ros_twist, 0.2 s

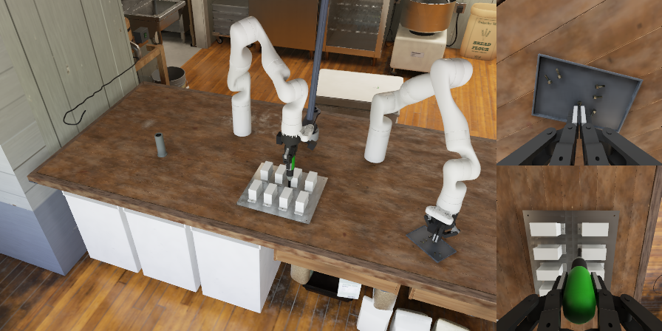R 457 36 193, 0 0 -100, 100 -2 0, 34. L 506 609 34, 0 1 -100, -44 -90 0, 2. Camera 1689 368 1190, -72 -30 -62, -36 93 -3

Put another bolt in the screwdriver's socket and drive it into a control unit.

right_twist: {linear: {x: 0.000, y: 0.000, z: 0.000}, angular: {x: 0.00, y: 0.00, z: 0.00}}
right_gripper: {position: 0.025}
left_twist: {linear: {x: 0.001, y: 0.004, z: 0.028}, angular: {x: 0.00, y: 0.00, z: -0.45}}
left_gripper: {position: 0.006}
